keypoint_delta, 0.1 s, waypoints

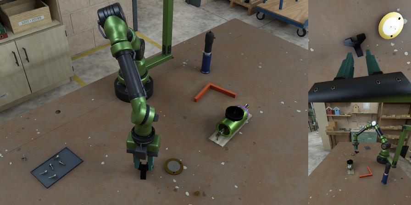R -30 812 636, 0 100 0, 98 0 -18, 32. Camera 871, 0 65 76, 100 0 0

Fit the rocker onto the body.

R497510494499500492501500508
